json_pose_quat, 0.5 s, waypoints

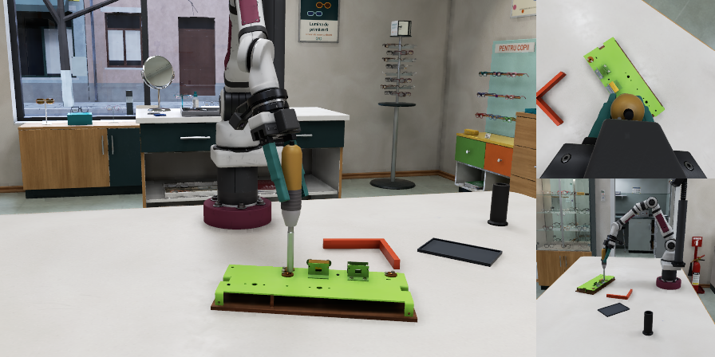R 450 15 174, 34 19 -92, 50 -87 0, 34. Camera 1318 -231 385, -95 22 -20, 23 97 1
{"arm": {"position": [0.450, 0.015, 0.174], "rotation": [0.050, -0.947, -0.254, -0.192], "gripper": 0.034}}

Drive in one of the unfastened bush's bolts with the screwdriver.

{"arm": {"position": [0.449, 0.015, 0.172], "rotation": [0.051, -0.947, -0.253, -0.189], "gripper": 0.001}}
